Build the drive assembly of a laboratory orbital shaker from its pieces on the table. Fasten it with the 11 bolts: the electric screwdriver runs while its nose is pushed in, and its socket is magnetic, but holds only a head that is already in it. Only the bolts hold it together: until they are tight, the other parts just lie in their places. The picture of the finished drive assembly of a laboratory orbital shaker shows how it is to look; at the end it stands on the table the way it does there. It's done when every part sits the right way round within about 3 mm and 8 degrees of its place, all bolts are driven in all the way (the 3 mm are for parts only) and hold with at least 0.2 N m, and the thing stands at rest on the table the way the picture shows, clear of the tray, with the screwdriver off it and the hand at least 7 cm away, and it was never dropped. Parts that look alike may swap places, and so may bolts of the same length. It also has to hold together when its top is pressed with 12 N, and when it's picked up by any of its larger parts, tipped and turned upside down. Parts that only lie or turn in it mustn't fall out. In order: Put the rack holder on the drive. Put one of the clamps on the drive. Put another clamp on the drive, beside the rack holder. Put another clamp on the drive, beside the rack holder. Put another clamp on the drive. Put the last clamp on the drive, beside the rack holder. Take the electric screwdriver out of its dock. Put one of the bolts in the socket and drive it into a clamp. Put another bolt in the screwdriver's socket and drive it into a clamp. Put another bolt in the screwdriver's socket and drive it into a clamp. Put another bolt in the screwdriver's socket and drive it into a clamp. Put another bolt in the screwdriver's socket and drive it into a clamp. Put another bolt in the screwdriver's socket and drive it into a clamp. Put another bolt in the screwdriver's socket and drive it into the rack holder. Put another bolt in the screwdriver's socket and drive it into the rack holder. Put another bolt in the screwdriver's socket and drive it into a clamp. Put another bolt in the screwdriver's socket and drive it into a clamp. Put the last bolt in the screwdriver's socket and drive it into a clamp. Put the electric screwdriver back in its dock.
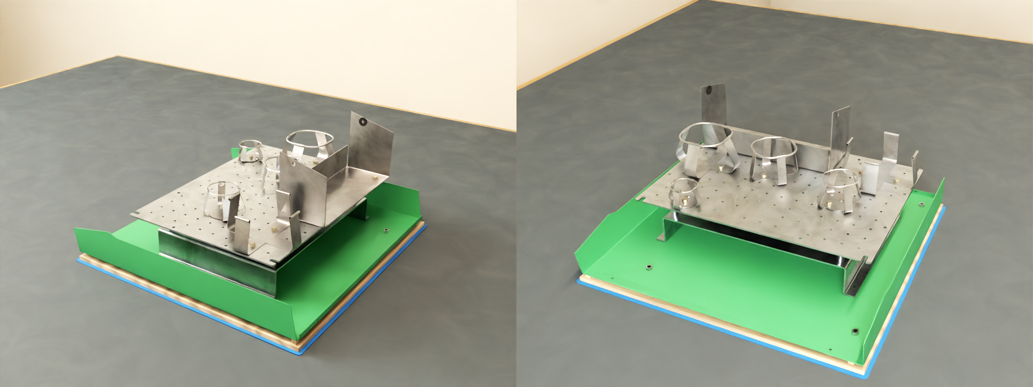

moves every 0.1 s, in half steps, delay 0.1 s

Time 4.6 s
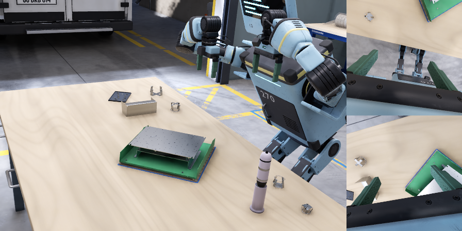C523 R544626676500600500546500411110e524607741 L595608617500600500454500589110e629588556

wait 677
R500496500 L500496500
R500484500e502484502 L500484500e492494501
R502468500e504468503 L502468502
R502456500e506454503 L502458502
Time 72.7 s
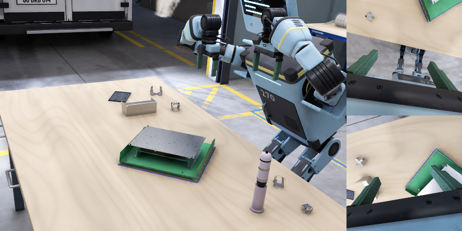C523 R544622676500600500546500411110e524603741 L595605617500600500454500589110e628586557

R502446502500500502500e508446503 L502448500e499456504
R500436500e509436505 L500438500498500502500e501444504
R500434500e509434505 L500434500e506434503
R500434500e509432505 L502432502e510428503
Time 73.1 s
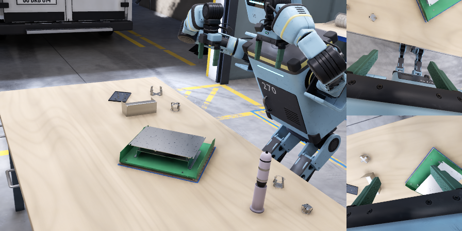C523 R545609676499600500546501411110e526590742 L595592617499600499454500589110e629574559

R500436500e509434507 L502436502e508430501
R500444500e509442505 L500444500e506438499
R500456500e507454505 L498456498e503448496
R498470500 L496470499e501460494
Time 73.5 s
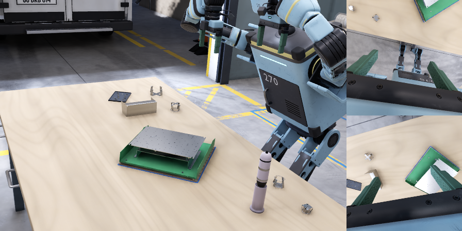C523 R545597676499600500546501411110e529577743 L596579617499600499454500589110e632562560

R498486498500500498500 L496486499502500498500e499478492
R498498498e500502498 L498498498
Le497500494
R500504500e497512494
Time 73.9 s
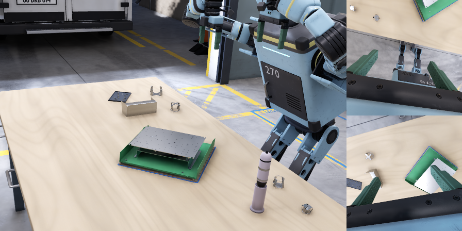C523 R544597676501600501546501411110e529576743 L595579617501600500454500589110e631561560

hold
hold
R498496500
hold
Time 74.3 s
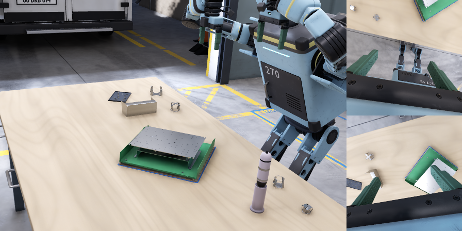C523 R544595676500600500546500411110e529575743 L595578617500600500454500589110e631560560

L500500500
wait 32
B501501500
B506505500
B514512500
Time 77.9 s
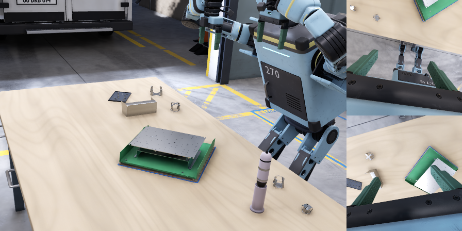C523 R544595675500600500546500411110e529575742 L595577616500600500454500589110e631560559

B524520500
B531526500
B536530500
B537532500
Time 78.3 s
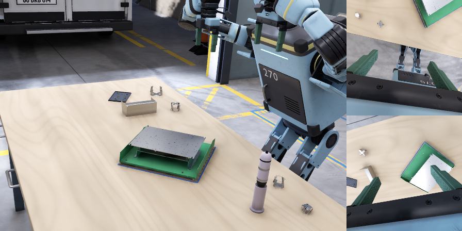C523 R538595660500600500546500411110e522575727 L588578601500600500454500589110e625560544

B536530500
B532526500
B524520500
B515513500
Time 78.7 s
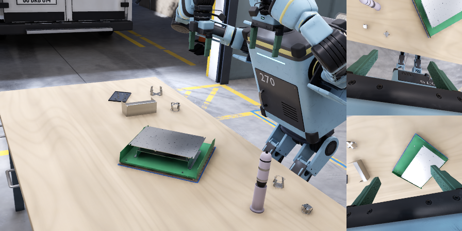C523 R530596642500600501546500411110e516575710 L581578583500600500454500589110e618560527

B506506500
hold
hold
hold
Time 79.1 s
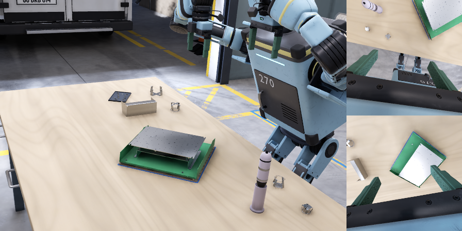C523 R530595641500600500546500411110e515575708 L581577583500600500454500589110e617560525

hold
hold
hold
hold
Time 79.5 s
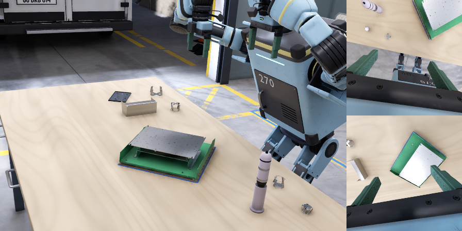C523 R530595641500600500546500411110e515575708 L581578582500600500454500589110e617560525

hold
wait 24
R498502502500502500460
R495506507500508500460e502496512
R490514513500516500460e506490527
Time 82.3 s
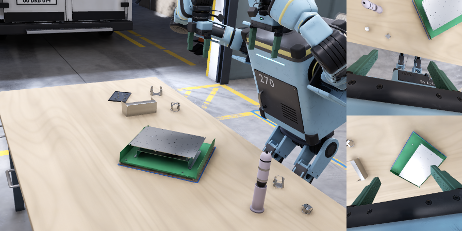C523 R530596641500600500545500411100e515575709 L581578582500600500454500589110e617560525

R485524524500528500460e510484547
R477536537500542500462e515482567
R466548549500556500500e518490578
R461554554498566500500
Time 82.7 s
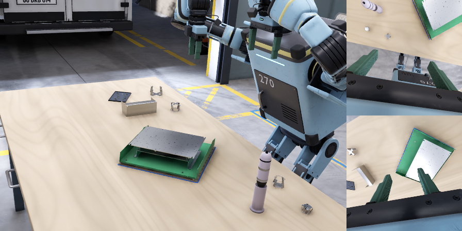C523 R526602648500600500521500402043e518572722 L581578582500600500454500589110e617560525

R459564558500570498500
R457564558500572498500e515532569
R456568560500574500500
R454570563500574500500
